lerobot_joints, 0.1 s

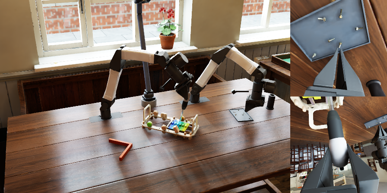R joints 54 16 76 43 90 0, 345 86 200, 41 56 -72, -80 59 0, 34. L joints -38 27 91 62 90 6, 332 504 31, 0 0 -100, -70 72 0, 5. Camera 1708 -642 952, -84 30 -44, 34 94 -1
{"right_j1.pos": 53.5, "right_j2.pos": 16.5, "right_j3.pos": 76.2, "right_j4.pos": 43.5, "right_j5.pos": 89.9, "right_j6.pos": 0.1, "right_grip.pos": 45, "left_j1.pos": -37.7, "left_j2.pos": 27.3, "left_j3.pos": 91.2, "left_j4.pos": 61.8, "left_j5.pos": 90.0, "left_j6.pos": 6.3, "left_grip.pos": 7}

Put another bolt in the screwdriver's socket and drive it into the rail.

{"right_j1.pos": 53.4, "right_j2.pos": 16.1, "right_j3.pos": 77.0, "right_j4.pos": 42.9, "right_j5.pos": 89.7, "right_j6.pos": 0.0, "right_grip.pos": 32, "left_j1.pos": -37.9, "left_j2.pos": 27.3, "left_j3.pos": 91.4, "left_j4.pos": 61.4, "left_j5.pos": 90.0, "left_j6.pos": 6.1, "left_grip.pos": 7}
